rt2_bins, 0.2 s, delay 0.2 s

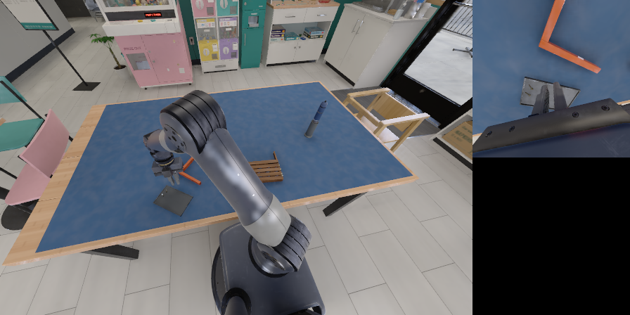R 402 339 52, -21 0 -98, 0 -100 0, 12. Base. Camera 13 140 687, 59 -12 -80, -20 -98 0

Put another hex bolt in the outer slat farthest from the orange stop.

0 126 132 137 124 107 135 227 128 128 128
